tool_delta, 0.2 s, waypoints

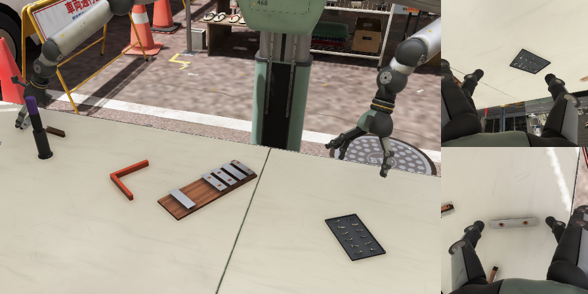R -727 771 1367, -51 86 6, 11 -1 99, 111, tips 0 -65 145, 23 100 132, 0 63 146, -23 100 131. L 397 665 925, -25 91 -34, 66 -9 -74, 111, tips 0 66 145, 23 -103 129, 0 -63 147, -23 -102 129. Base. Camera 808, 0 56 83, 100 -1 0

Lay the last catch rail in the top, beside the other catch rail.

R493500512500499500502t500500500i500504496m500500501r500503497 L500500500500500500501t500501500i500499499m500500500r500500500 B500500500
